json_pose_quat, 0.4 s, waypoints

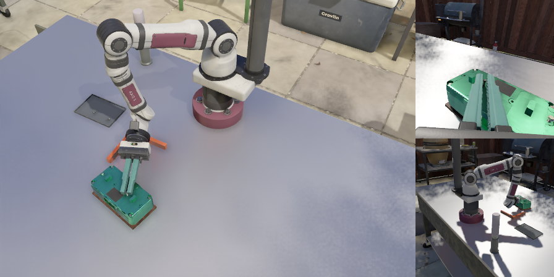R 433 -28 73, 89 44 -15, 44 -90 0, 6. Camera 783 442 936, -54 -34 -77, -52 86 -1
{"arm": {"position": [0.433, -0.028, 0.073], "rotation": [0.148, -0.738, -0.171, -0.636], "gripper": 0.006}}

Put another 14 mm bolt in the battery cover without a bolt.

{"arm": {"position": [0.433, -0.028, 0.068], "gripper": 0.003}}
